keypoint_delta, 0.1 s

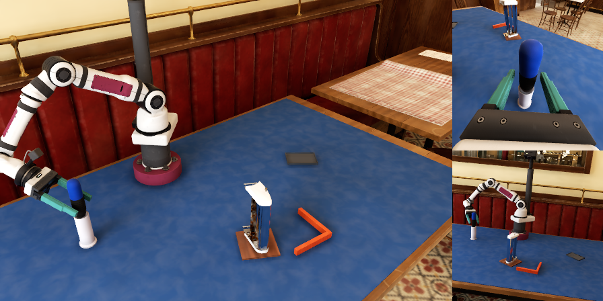R -391 663 807, 87 43 -24, -27 0 -96, 55. Camera 804, 0 52 85, 100 0 0

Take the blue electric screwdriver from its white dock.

R500500500489500461511500538
